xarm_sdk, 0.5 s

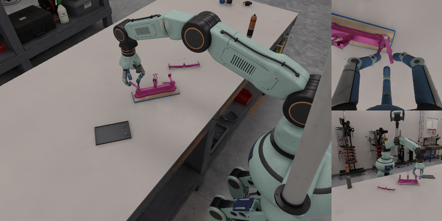R 664 27 86, 0 0 -100, 79 61 0, 32, tips 0 -24 146, 21 12 147, -20 12 146. Base. Camera -14 649 836, 42 -54 -73, -79 -61 -1
arm.set_servo_cartesian([663.7, 26.8, 86.5, -179.8, -0.2, 127.7])
arm.set_gripper_position(191)
arm.move_thumb(0.0, -23.8, 146.3)
arm.move_index(21.3, 12.1, 146.7)
arm.move_middle(-20.4, 11.9, 146.4)
base.move(0.0, 0.0, 0.0)

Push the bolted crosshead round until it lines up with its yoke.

arm.set_servo_cartesian([663.5, 25.4, 86.5, -179.8, 0.3, 127.3])
arm.move_thumb(0.0, -23.8, 147.3)
arm.move_index(20.3, 12.1, 146.7)
arm.move_middle(-21.1, 12.3, 146.3)
